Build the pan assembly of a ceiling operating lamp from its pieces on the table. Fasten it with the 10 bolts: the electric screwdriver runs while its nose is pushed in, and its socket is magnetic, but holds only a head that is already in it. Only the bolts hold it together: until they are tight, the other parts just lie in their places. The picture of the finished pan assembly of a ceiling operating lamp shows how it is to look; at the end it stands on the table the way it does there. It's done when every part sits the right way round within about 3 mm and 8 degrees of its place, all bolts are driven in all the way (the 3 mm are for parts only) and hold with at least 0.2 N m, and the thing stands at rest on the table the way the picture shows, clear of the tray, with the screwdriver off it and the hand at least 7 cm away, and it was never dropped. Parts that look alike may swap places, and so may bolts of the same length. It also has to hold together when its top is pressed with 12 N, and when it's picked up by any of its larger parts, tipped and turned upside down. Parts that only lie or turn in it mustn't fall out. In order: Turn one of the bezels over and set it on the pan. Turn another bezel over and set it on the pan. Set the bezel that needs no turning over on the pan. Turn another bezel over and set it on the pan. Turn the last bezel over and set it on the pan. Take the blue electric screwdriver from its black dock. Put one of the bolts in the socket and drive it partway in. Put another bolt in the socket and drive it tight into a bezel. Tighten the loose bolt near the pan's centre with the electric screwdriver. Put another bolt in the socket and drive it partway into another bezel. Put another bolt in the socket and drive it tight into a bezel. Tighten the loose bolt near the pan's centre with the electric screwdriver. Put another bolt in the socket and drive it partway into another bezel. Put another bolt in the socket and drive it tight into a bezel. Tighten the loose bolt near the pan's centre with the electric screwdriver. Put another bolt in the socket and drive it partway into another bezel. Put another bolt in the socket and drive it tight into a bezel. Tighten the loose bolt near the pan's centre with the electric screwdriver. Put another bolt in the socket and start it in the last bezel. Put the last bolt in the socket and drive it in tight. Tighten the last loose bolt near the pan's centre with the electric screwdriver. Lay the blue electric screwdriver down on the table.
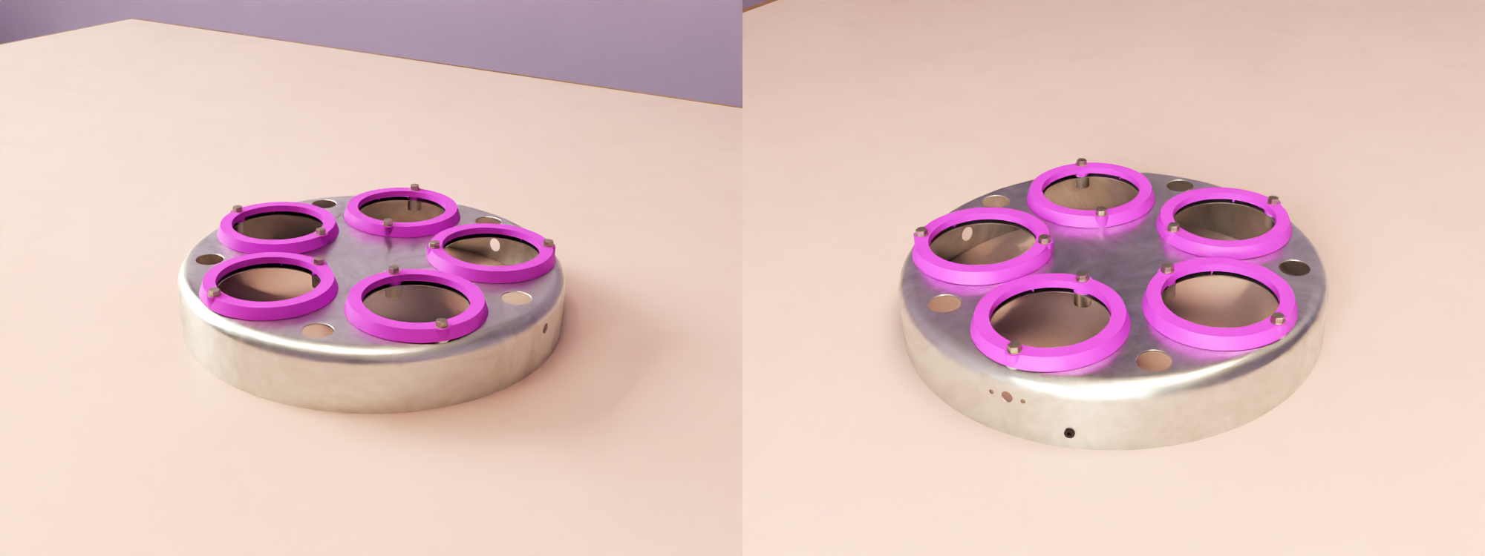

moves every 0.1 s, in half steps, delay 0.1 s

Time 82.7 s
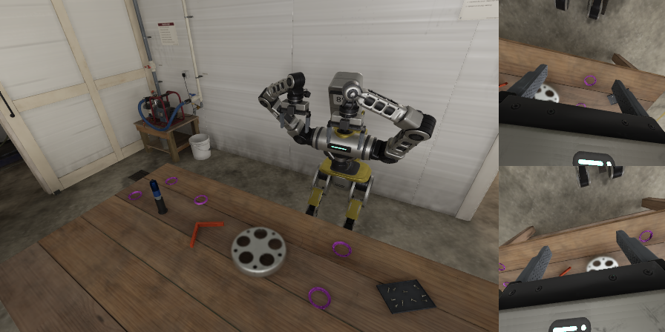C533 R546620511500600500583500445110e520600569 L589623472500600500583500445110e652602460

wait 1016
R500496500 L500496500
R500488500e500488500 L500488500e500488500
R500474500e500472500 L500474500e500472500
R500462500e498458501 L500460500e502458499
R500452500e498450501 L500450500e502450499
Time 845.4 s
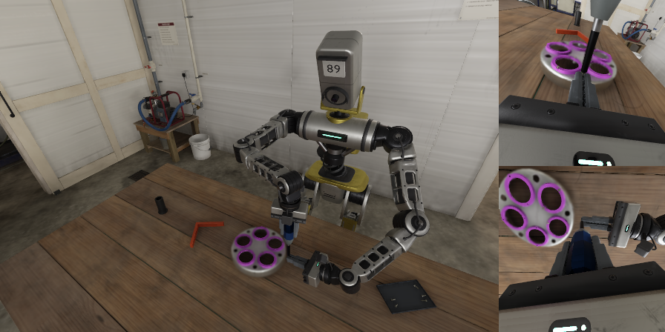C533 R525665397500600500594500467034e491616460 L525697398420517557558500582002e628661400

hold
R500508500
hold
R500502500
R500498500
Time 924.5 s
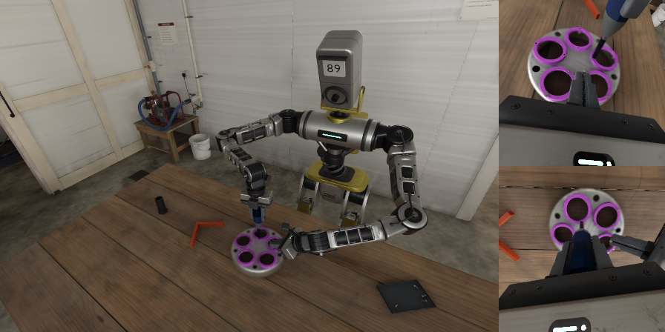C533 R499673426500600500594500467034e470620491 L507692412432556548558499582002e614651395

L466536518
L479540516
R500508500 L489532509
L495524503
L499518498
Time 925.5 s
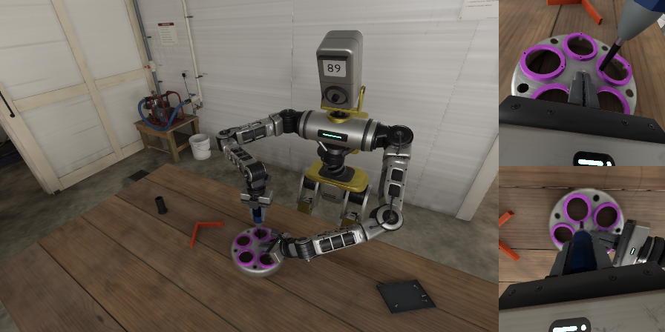C533 R499673426500600500594500467034e470620491 L500702416430552550558501581002e607656401

hold
hold
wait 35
R499500498
R500496500
R500492500
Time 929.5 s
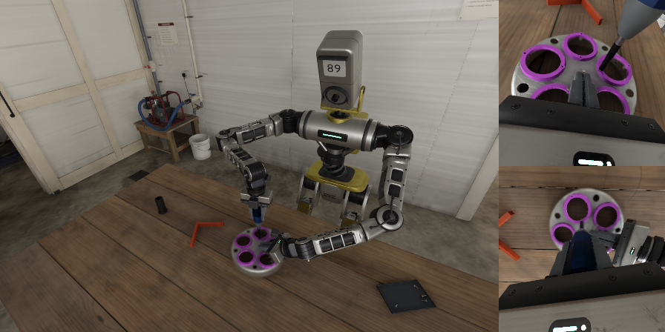C533 R499672426500600500594500467034e470619491 L500702416430552550558501581002e607656401

R501486497
R501478497
R500474500
R498478501
hold
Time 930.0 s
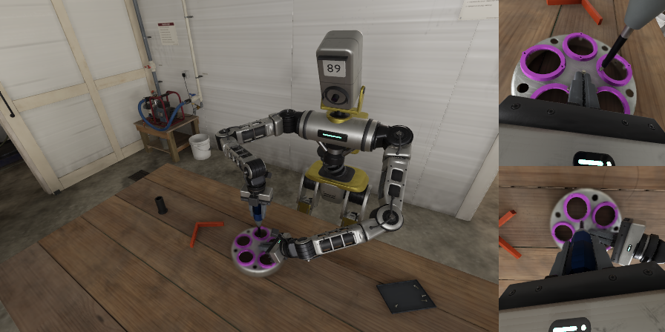C533 R500668426500600500594500467034e470618491 L500702416430552550558501581002e607656401

hold
hold
hold
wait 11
R499494498 L502510499
R499478498 L502498499
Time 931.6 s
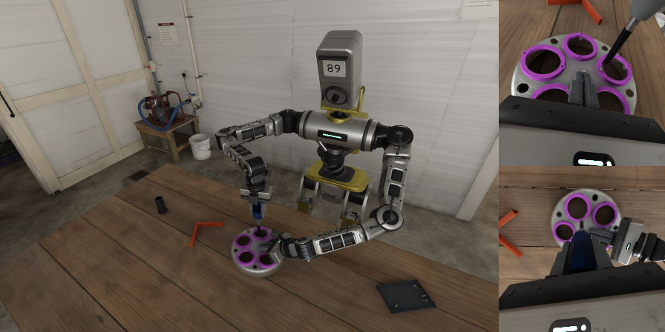C533 R499667426500600500594500467034e470617491 L500702416430552550558500581002e607656401

R501458494 L505482497
R512442485 L516460487e520474472
R526442474 L529448479
R539464460 L547456467
R546490450e529488443 L562472457
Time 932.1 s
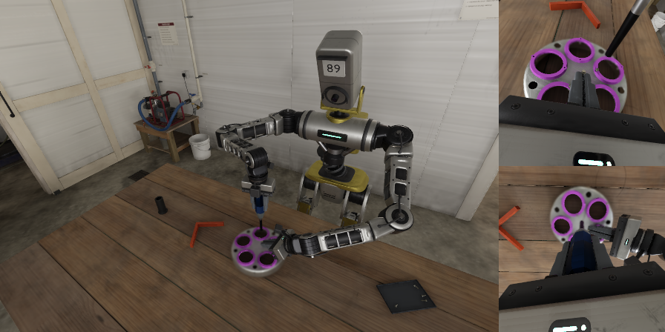C533 R504656420500600500594500467034e472612484 L506693411431553549558501582002e614651395

R549502447 L574492452
R549504447 L572508453
R547506448 L564520458505500504500
R547506448 L549520465508500509500
R549506447 L532516476510500515500
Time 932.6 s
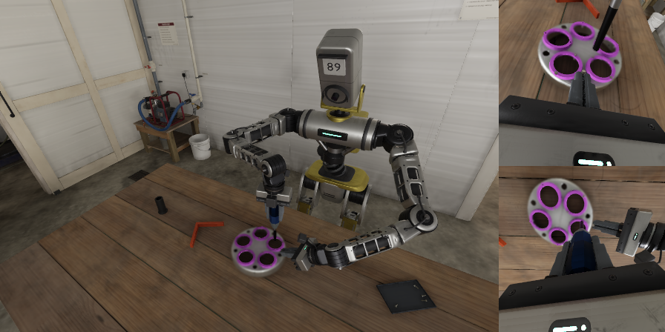C533 R517657406500600500594500467034e483612468 L523694400429549550558500581002e629652394

R548504449 L517508486512500518500
R537502459 L508506495513500520500
R525500472 L503504498514500522500
R511498488 L500502500516500521500
L498500501515500519500e489526517
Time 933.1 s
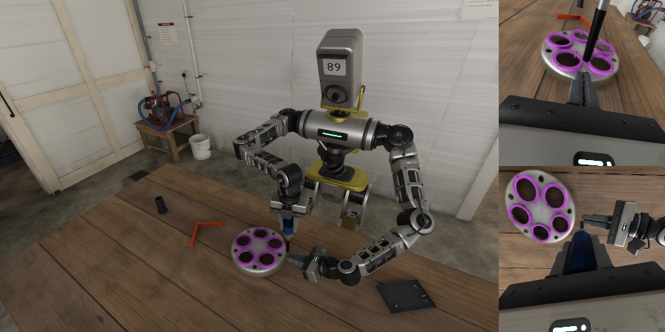C533 R525658396500600500594500467034e491612460 L526696397422529556558500581002e630660400

R500496500e498492501 L498500501512500518500
L497500499510500515500
L500500500505500508500
hold
hold
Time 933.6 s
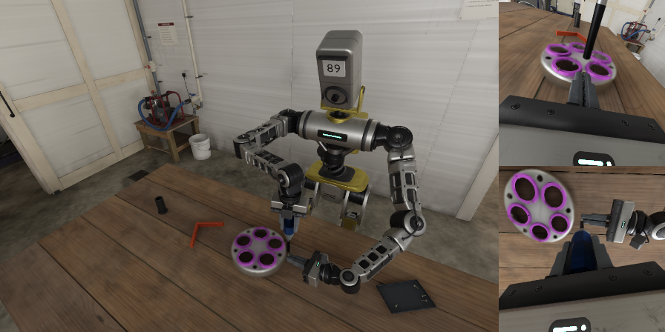C533 R525658396500600500594500467034e491611460 L525696397420516557558500581002e628664402

hold
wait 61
R501504502
R502512503
R502518503
R502518503
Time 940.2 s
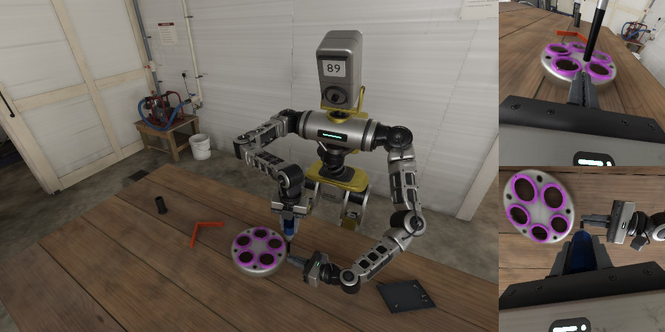C533 R526660397500600500594500467034e491612460 L525696397420517557558500581002e628664402

R501514502
R500508500 L500498500
R501504497
R502504499
R501504502
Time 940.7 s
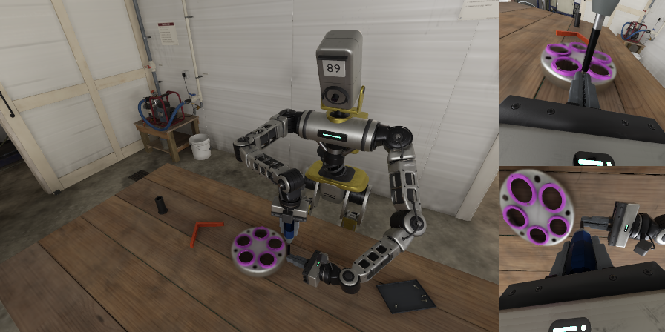C533 R526663397500600500594500467034e491614460 L525696397420517557558500581002e628664402

R499506503
R498508501
R500510500 L498496501501500502500
R500512500
R500512500
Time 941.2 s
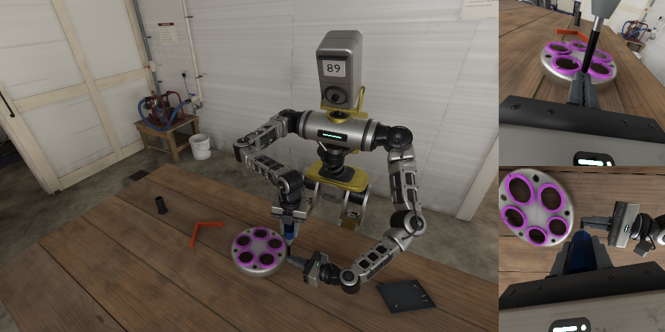C533 R526665397500600500594500467034e491615460 L525697398420517557558500582002e628664402

R500512500
hold
hold
hold
R500504500
R500500500
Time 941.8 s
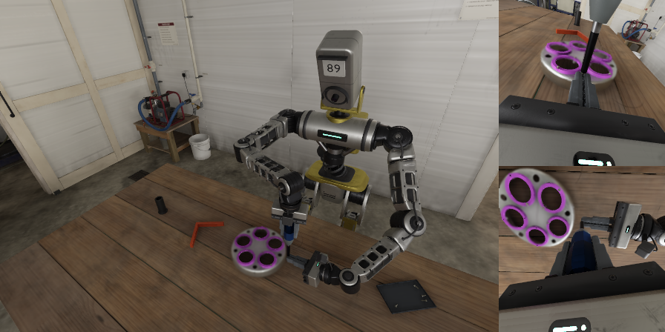C533 R526665397499600500594501467034e491615460 L525697398420517557558500581002e628664402

R502498499 L500494500
R502498499
hold
hold
hold
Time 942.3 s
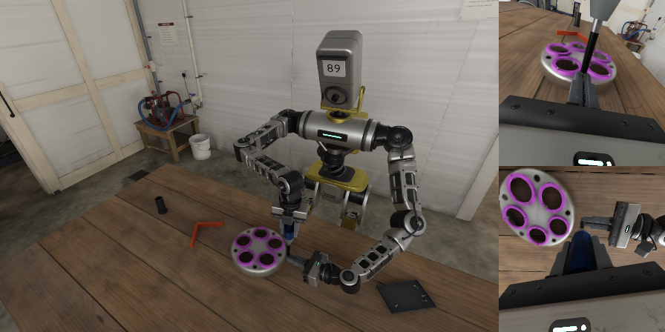C533 R526664397499600500594501467034e491615460 L525696397420517557558500581002e628664402

hold
hold
hold
hold
hold
hold
hold
hold
hold
R500502500
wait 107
L500498500501500502514
L500498500501500502509
hold
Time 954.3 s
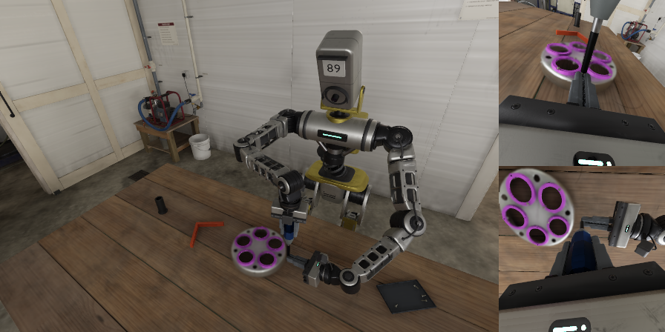C533 R526665397499600500594500467034e491615460 L525695397420516557558501581011e627664402

hold
hold
R497490509 L512496492
R490482521 L528484481496500501500
R476486544 L545480473476504506500
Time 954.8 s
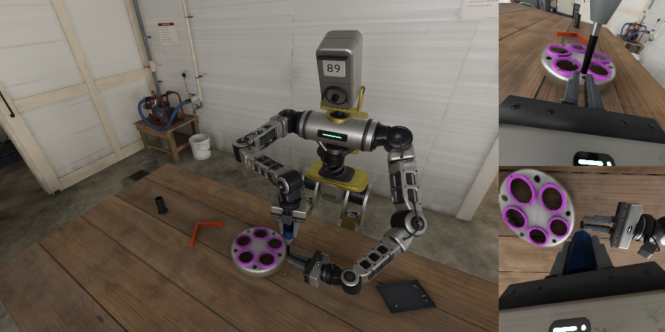C533 R525663399500600500594500467034e489614462 L528694396419516557558501582011e630663401

R462498570 L553484472451510516500
R453508586e436504573 L556492475432518523500
R451510590 L553500479422524527500e546478486
R452508591 L549504480418528528500
R452508591 L546504479418532528500
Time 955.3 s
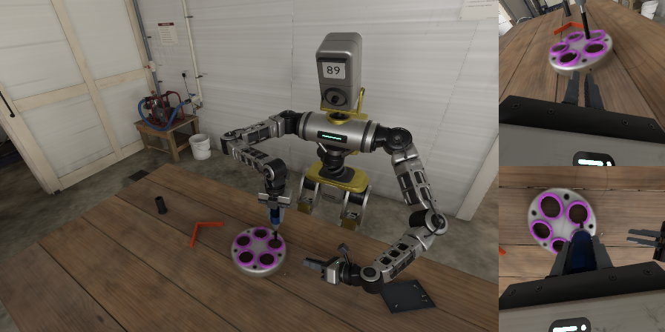C533 R513665420500600499594500467034e474614481 L542692389423535554563558552011e643658398

R452512591 L548512483419536527500
R453506586 L548506478419540527500
R462502570 L549506480423544524500
R474502548 L549506480423548522500
R486502526 L551506479425552521500e529474493
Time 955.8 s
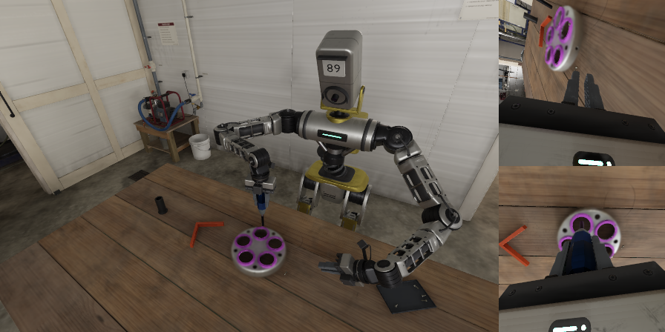C533 R503667440500600499594500467034e466616502 L555695384433556548550582474011e651654397

L551504479428554521500
L551504479431558519500
L549504480432562516500
L549502480433564515500
L551504479438566515500
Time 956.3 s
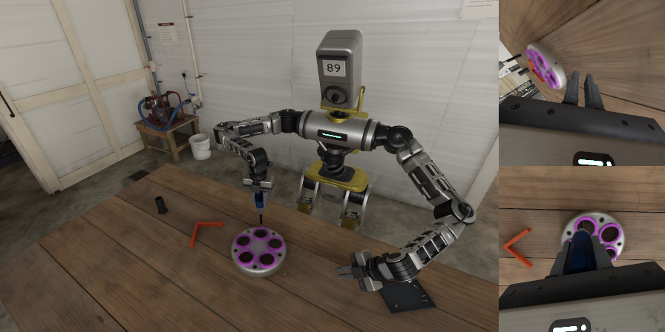C533 R502667441500600500594500467034e466616504 L568695378446574539505549413011e658648396

L551504479441570512500
L551504479442572510500
L552504480445576507500
L552502480448578505500
L550502482452580503500e518474495
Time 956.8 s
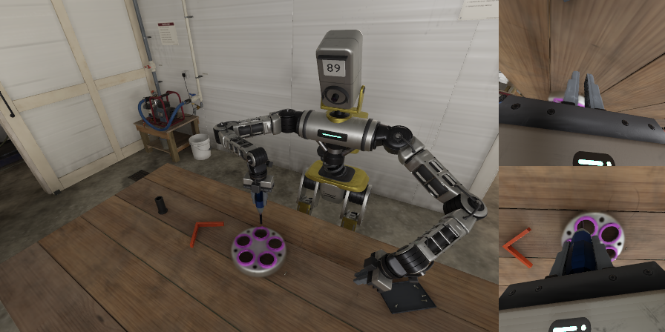C533 R502667441500600500594500467034e466616504 L582696372461588528441500419011e664643396

L552502480453580502500
L552502480458582499500
L552502480462584496500
L551502479465586494500
L551502476467588493500
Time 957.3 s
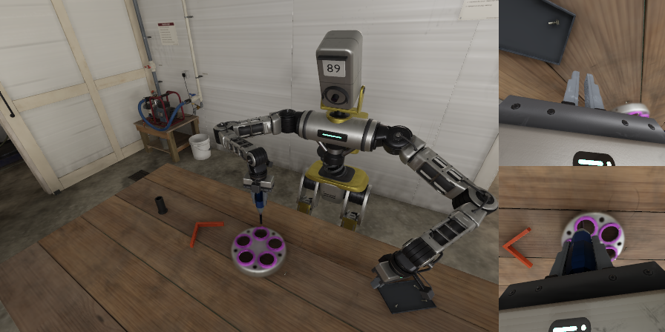C533 R502667441500600500594500467034e466616504 L595697367480597515403482487011e668637396

L551500476472588490500
L550500477474588486500
L546510479478582485500
L541524483484572487500
L530536487491550489500
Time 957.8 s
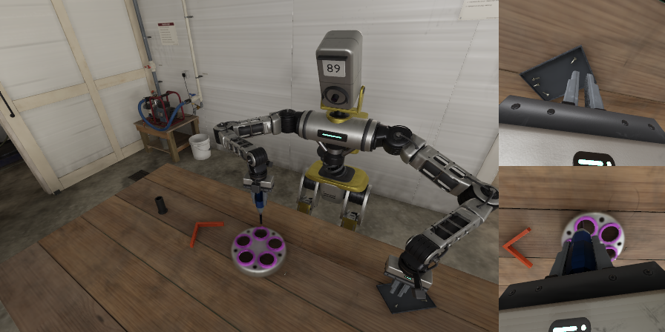C533 R502667441500600500594500467034e466616504 L608699361498600502421497561011e671634396

L514540493495524496500
L504528499499508498500
L500512500
hold
hold
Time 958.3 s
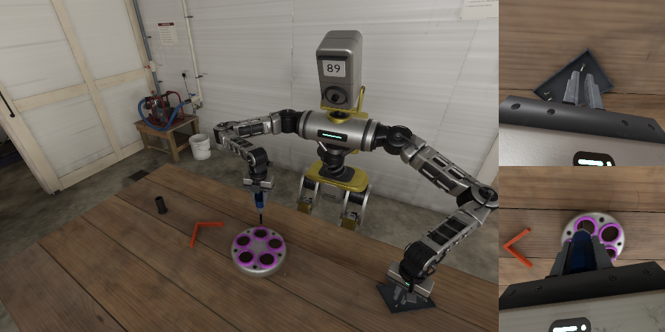C533 R502667441500600500594500467034e466616504 L610705360500600500428500569011e670636396

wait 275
L500498500
L500484500500498500500
L497464499500496500500
L486446504500480500500
L471438510500460500500
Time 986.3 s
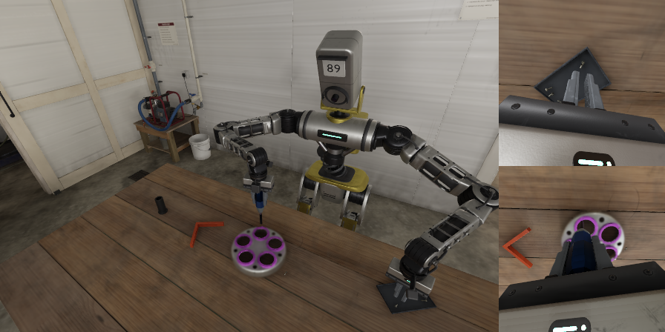C533 R502667441500600500594500467034e466616504 L608698360500600500424500565011e671634396

L453454516500440500500
L443476518500428500500
L438494519500422500500e456518484
L438498519500420500500
L437500520500418500500
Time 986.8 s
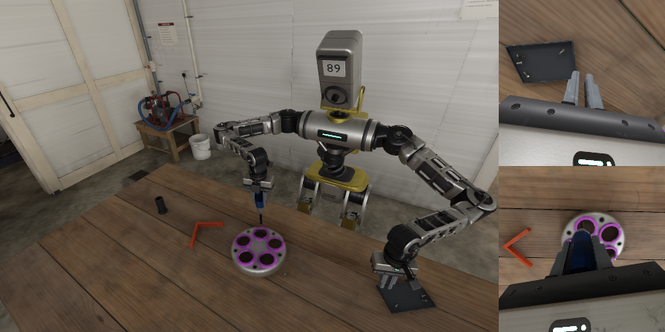C533 R502667441500600500594500467034e466616504 L594692365500600500400500506011e661638392

L437502520500418500500
L435502521500418500500
L435500521500418500500
L433500522500420500500
L436500523500420500500
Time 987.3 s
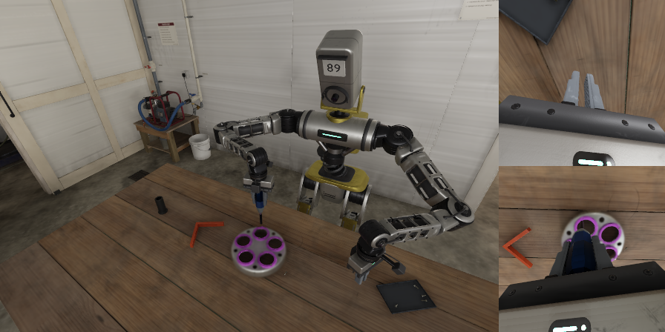C533 R502667441500600500594500467034e466616504 L577692371500600500423500436011e646645390

L436500523500418500500
L437498520500418500500
L437498520500420500500
L438498519500420500503
L437500520498420501500
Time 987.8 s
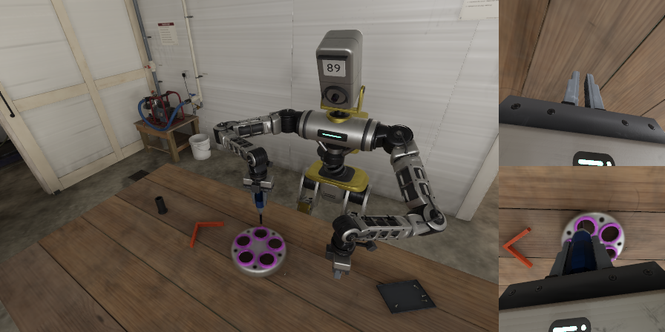C533 R502667441500600500594500467034e466616504 L560692376500600501487501401014e629651392

L435500521498418501496
L433500522500418500500
L432502523500420500500
L424510526500428500500
L416522529500436500500
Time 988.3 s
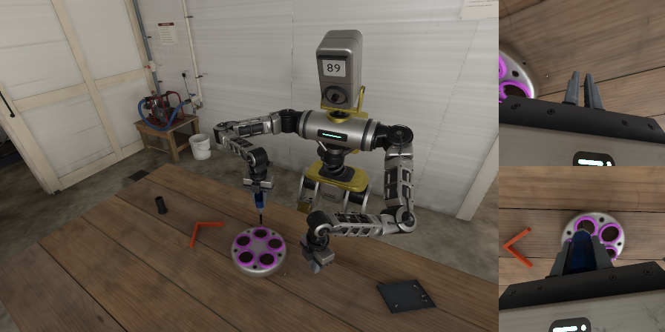C533 R502667441500600500594500467034e466616504 L541693382500600500556500417010e610654399

L413530528498456501500
L417534526498476501500
L436530518
L457522514498498501500
L479512509
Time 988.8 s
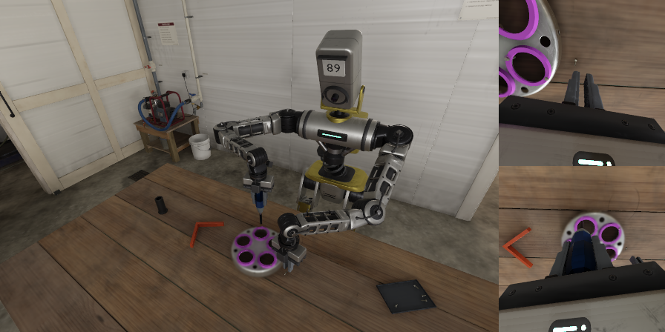C533 R502667441500600500594500467034e466616504 L523700389500600500574500432010e592651407

L492504503
hold
L500500500
hold
hold
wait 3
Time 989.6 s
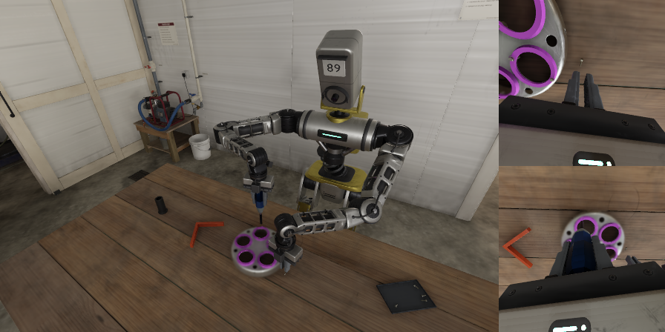C533 R502667441500600500594500467034e466616504 L522701389500600500573500432010e591651408

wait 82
L500506500
L499520503500498500500
L498534504
L499540506503498501500
L499536506e499506503
L499526503500498500500
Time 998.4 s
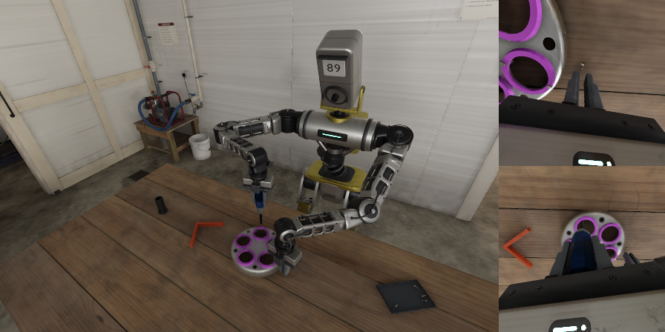C533 R502667441500600500594500467034e466616504 L521708390500600501574501433010e591653409

L499516498
R500496500 L500510500
L501506502
L500504500
L500504500
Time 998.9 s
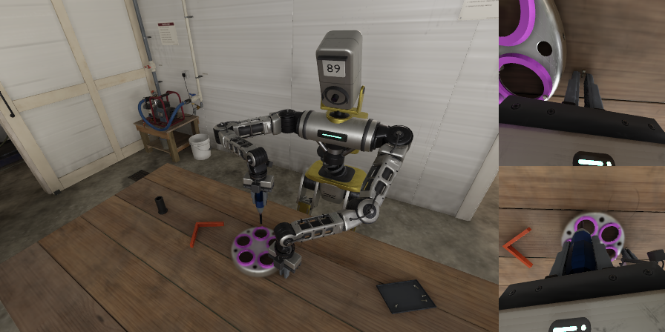C533 R502667441500600500594500467034e466616504 L521712390500600500575500434010e590654410

L502504499
L502504499
L500502500
hold
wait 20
L500502500500500500490
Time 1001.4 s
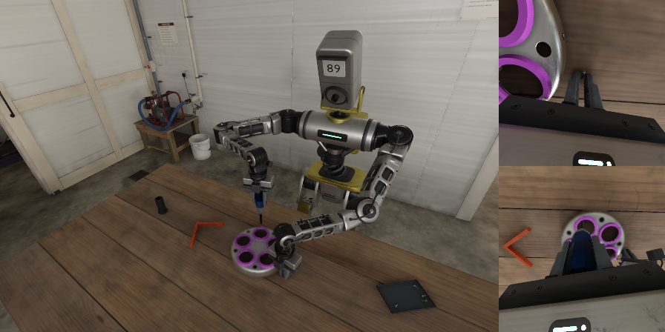C533 R502667441500600500594500467034e466616504 L521712390500600500575500434010e590654410

hold
L501502502
hold
hold
hold
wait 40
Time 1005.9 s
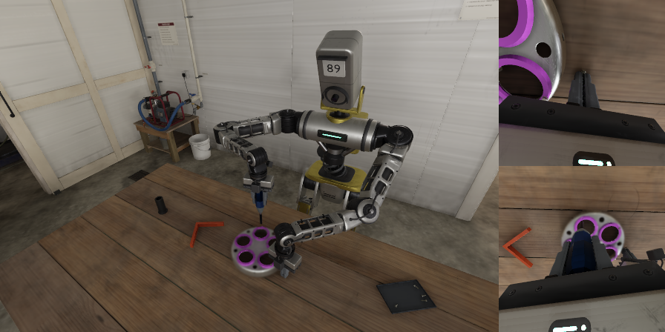C533 R502667441500600500594500467034e466616504 L521712390500600500575500434002e591654410

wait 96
L500486500501500502500
L500464500501498502500
L503448501509484511500
L504442502520464523500
L509456503531450530500
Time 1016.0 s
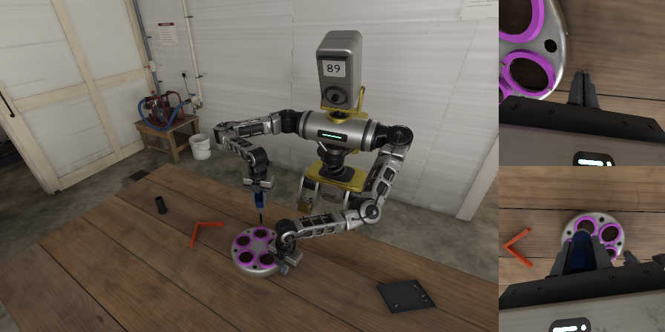C533 R502667441500600500594500467034e466616504 L522704390494600505580508440002e596655407

R502498499 L509472506540442531500
R508494487 L508484509547438531500
R516486470 L508484509552440528500
R527476446 L509484506557444525500
R537468428 L509482503560446523500
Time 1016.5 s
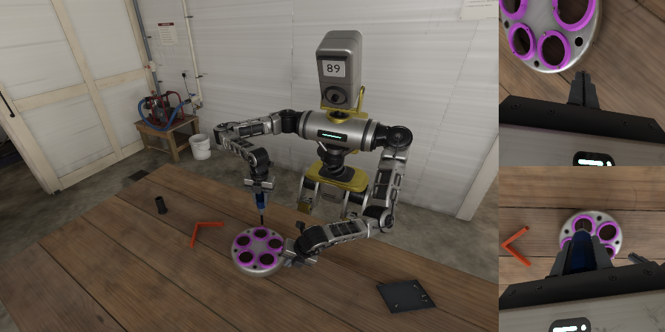C533 R504665437500600500594500467034e468615496 L524697392458586530590544499002e609667411

R540462419 L512482504565450519500
R539462414 L513480506569456517500
R542466415 L513480506574462514500
R545468415 L512478504575466513500
R545470415 L512480504574472511500
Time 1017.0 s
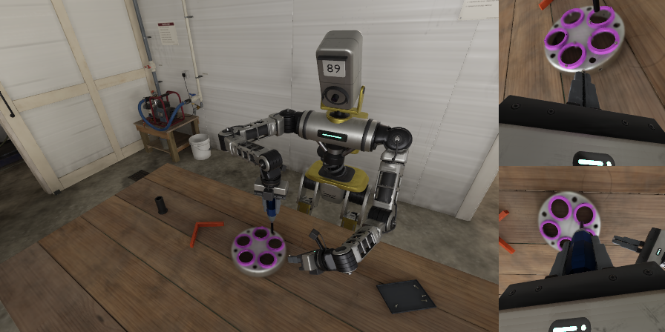C533 R515657415500600500594500467034e479611473 L527692393430550551570535562002e613674419

R543470417 L512484507572478508500
R536486431 L502498511558486505500
R526506449 L489520517538494504500
R515522471e523502480 L480530518519498504500
R506528487 L481532515506498501500e492498503
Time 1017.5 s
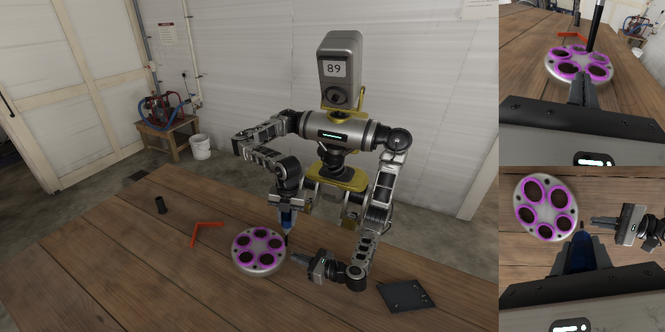C533 R525654397500600500594500467034e491610460 L527692396420517557558501581002e611677424

R502520496 L488520510
R500508500 L495508503
hold
L500500500
hold
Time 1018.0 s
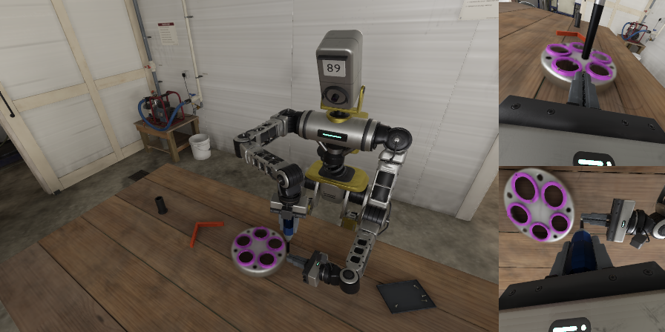C533 R525658396500600500594500467034e491610460 L525696397419517557558500582002e611676424

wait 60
R500500500
R501506502
R502514506
R502516506
R501516504
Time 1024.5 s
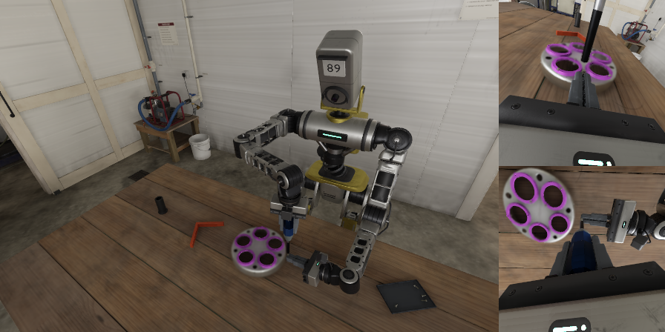C533 R525660397500600500594500467034e491612460 L525696398419517557558500582002e611676424

R501510502 L500498500
R502506499
R502502499
R502504499
R501504502
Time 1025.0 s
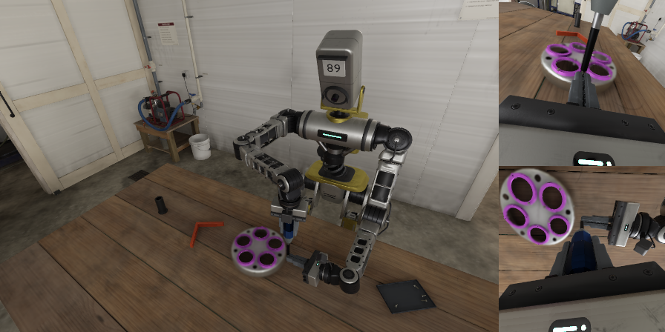C533 R525663397500600500594500467034e491613460 L525696398419517557558500582002e611676424

R501506502
R501508502
R500510500 L500496500501500502500
R500512500
R501514502
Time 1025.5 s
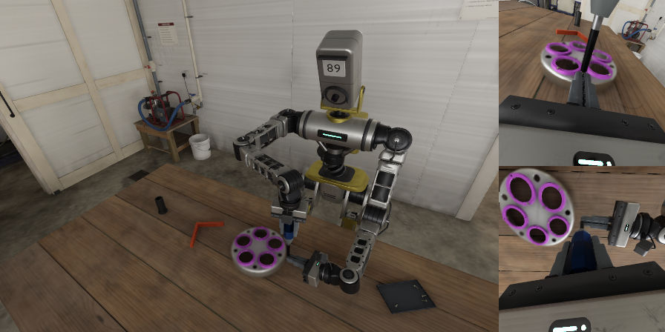C533 R525664397500600500594500467034e491614460 L525696398420517557558500582002e611676424

hold
hold
hold
hold
R500500500
